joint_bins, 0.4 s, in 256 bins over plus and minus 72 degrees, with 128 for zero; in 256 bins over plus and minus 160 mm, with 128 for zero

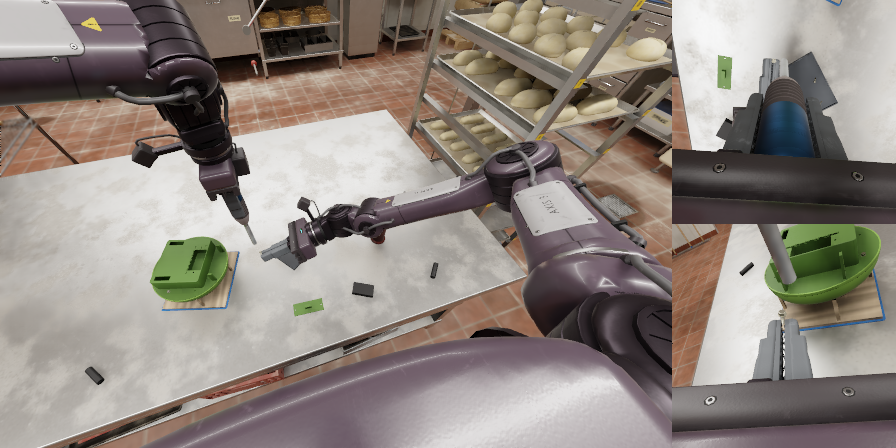R joints 77 38 -121 91 11 32 -98, 476 43 133, 0 96 -29, 96 -8 -28, 2. L joints 128 15 -118 93 -71 35 75, 495 59 309, 0 1 -100, 100 1 0, 34. Torso joints 735. Base. Head -18 53. Camera 127 -24 677, 57 -19 -80, -31 -95 0

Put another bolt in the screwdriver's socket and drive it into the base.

127 127 125 128 138 130 105 0 128 128 128 128 128 128 128 1 128 128 128 128 128 128
